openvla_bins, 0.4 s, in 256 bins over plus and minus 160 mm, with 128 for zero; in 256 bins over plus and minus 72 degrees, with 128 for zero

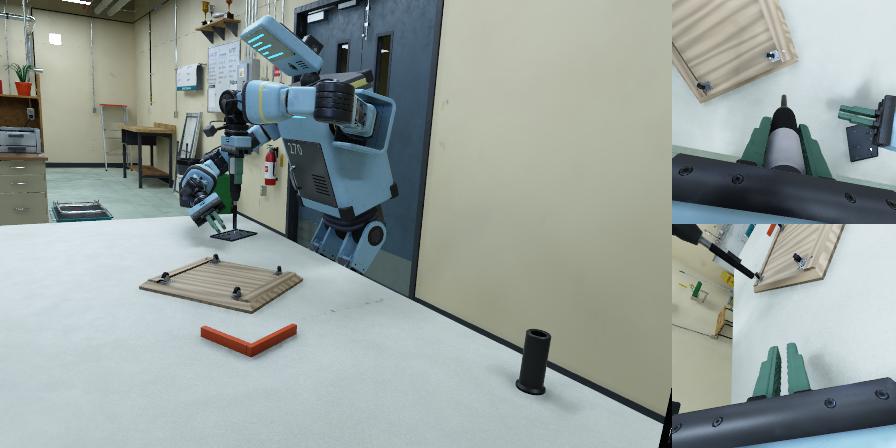R -370 10 1555, 57 60 -56, -79 58 -18, 9. L -285 -128 1383, -5 98 21, -55 -20 81, 31. Base. Camera 419, 6 -98 -20

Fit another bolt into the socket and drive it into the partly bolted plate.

127 125 156 170 158 123 22 162 143 91 128 128 128 1 128 128 128
